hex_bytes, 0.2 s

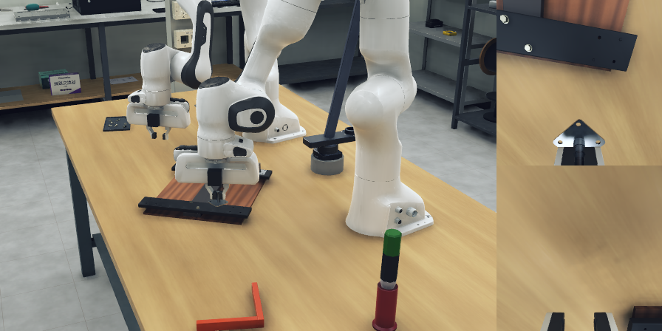R -290 706 1934, -1 100 0, 97 1 -24, 26. L -83 677 1432, 0 100 0, 100 0 -8, 7. Camera 789, 0 39 92, 100 1 0

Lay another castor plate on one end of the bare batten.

9A06667F9800800800AD19338758017EA80CB48FEC
